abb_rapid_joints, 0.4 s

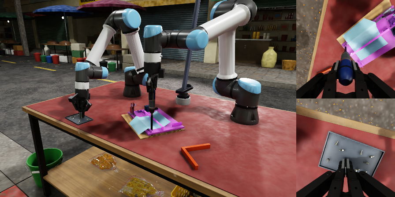R joints -9 20 122 152 86 -22, 599 -351 30, 17 4 -99, 24 -97 0, 2. L joints 21 11 98 109 90 -47, 529 96 212, 0 -1 -100, -93 -37 0, 29. Camera 1262 600 482, -77 -55 -31, -58 81 0
T_ROB_R: MoveAbsJ [-8.7,20.3,122.3,151.7,86.2,-22.1], vmax, fine, tool0;
T_ROB_R: g_MoveTo 2.2;
T_ROB_L: MoveAbsJ [20.9,11.1,97.9,109.4,89.6,-47.5], vmax, fine, tool0;
T_ROB_L: g_MoveTo 29.3;

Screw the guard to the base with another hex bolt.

T_ROB_R: MoveAbsJ [-8.7,20.4,122.3,151.9,86.2,-22.1], vmax, fine, tool0;
T_ROB_R: g_MoveTo 1.0;
T_ROB_L: MoveAbsJ [21.1,11.3,97.7,109.3,89.6,-47.3], vmax, fine, tool0;
T_ROB_L: g_MoveTo 0.0;
